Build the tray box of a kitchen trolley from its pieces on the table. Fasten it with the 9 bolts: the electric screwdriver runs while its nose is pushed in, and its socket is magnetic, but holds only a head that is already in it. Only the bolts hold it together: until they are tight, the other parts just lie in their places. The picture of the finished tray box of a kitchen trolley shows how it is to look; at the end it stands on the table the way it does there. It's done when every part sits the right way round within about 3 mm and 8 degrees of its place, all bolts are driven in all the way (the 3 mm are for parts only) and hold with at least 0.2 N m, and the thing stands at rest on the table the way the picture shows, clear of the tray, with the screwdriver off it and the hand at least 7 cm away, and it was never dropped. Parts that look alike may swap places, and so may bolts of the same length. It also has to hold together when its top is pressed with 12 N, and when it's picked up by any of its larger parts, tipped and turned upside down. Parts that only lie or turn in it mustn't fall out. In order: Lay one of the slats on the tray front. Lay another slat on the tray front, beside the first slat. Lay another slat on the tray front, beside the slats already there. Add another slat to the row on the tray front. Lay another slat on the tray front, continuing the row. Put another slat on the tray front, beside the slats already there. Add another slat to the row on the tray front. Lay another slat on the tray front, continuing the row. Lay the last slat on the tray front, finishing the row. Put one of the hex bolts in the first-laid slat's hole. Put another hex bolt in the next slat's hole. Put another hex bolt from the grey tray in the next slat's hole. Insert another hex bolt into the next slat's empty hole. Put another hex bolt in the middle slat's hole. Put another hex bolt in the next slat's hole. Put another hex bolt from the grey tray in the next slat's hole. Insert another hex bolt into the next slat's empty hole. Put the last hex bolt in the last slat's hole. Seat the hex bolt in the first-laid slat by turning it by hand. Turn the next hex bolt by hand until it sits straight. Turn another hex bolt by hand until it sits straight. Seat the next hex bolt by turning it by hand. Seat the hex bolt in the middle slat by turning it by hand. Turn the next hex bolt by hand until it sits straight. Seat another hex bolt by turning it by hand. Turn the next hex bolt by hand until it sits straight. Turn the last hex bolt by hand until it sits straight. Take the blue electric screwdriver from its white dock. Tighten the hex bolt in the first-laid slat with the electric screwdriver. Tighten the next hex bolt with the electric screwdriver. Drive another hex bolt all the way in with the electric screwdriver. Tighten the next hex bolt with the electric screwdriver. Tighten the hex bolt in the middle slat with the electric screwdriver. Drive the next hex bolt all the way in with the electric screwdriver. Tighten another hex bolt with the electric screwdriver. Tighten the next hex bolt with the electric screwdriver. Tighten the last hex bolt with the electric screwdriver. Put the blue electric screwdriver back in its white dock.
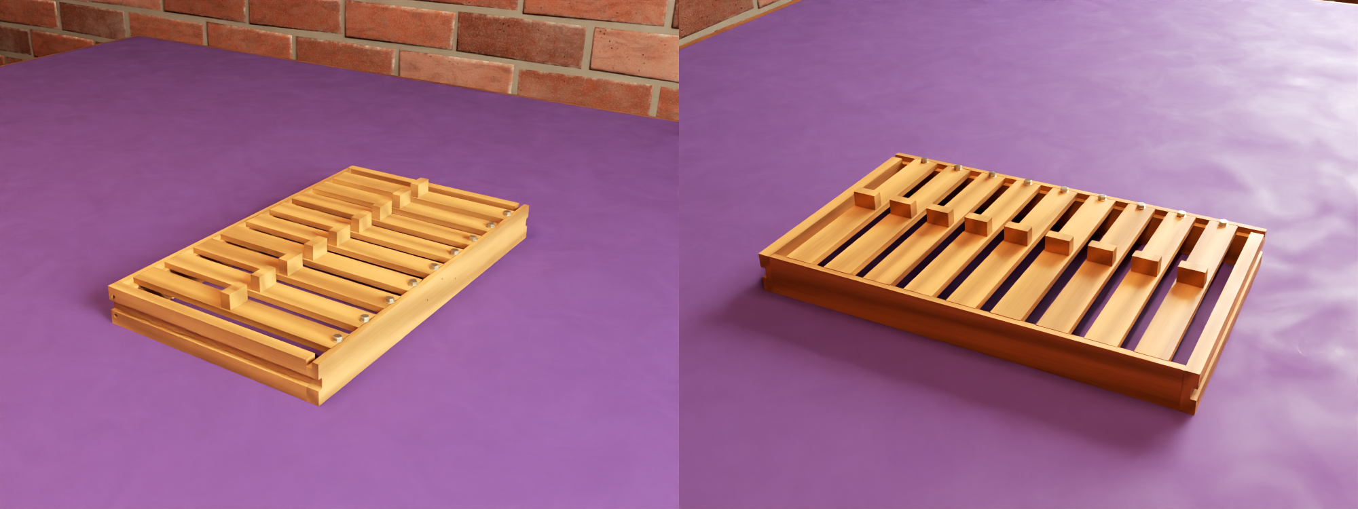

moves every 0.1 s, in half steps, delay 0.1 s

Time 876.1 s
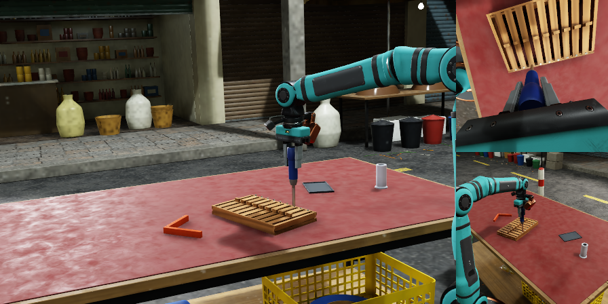C510 R548590657499600501438498579035

hold
R501504498
hold
hold
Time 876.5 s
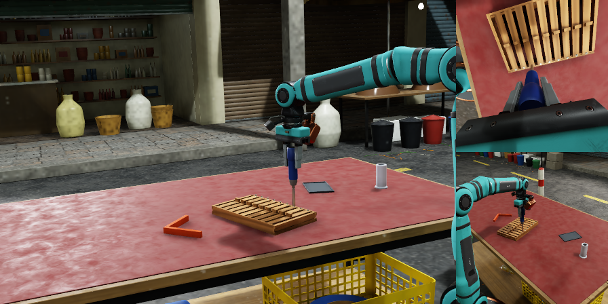C510 R548590657499600501438499579035

R501506498
hold
hold
hold
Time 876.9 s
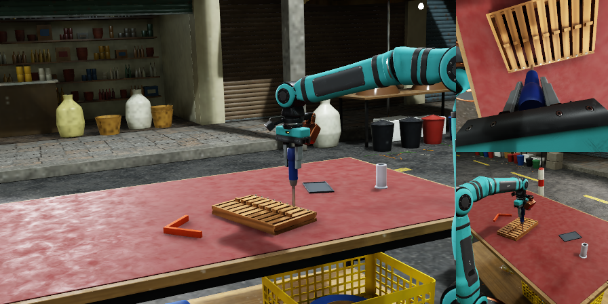C510 R548591657499600501438498579035

hold
hold
hold
R500506500
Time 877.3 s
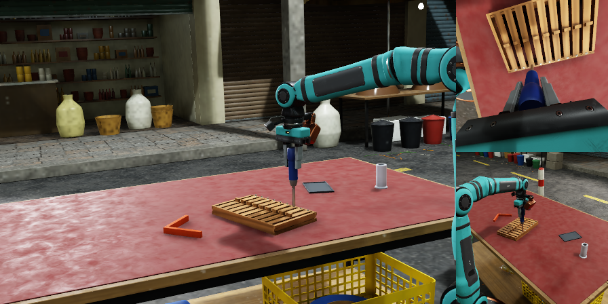C510 R548591657499600501438498579035

hold
hold
R501504498
hold
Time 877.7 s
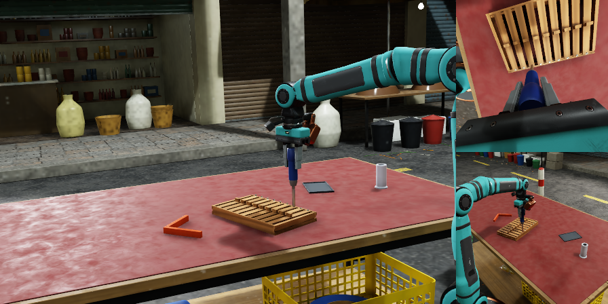C510 R548591657499600501438499579035

hold
hold
hold
R501506498
